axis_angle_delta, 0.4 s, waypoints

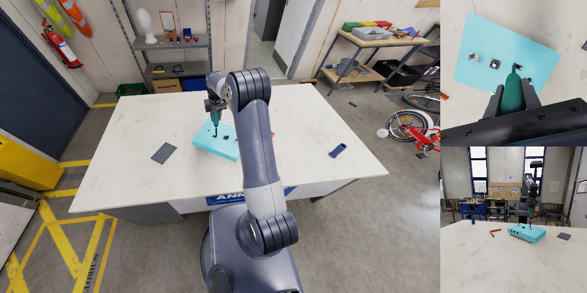R 624 106 227, -2 0 -100, -14 99 0, 31. Base. Head -6 54. Camera 15 146 801, 58 -6 -81, -10 -99 0

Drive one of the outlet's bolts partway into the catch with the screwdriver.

position: 0.0 0.1 -0.3; gripper: 0.1
base: 0.0 0.0 0.0
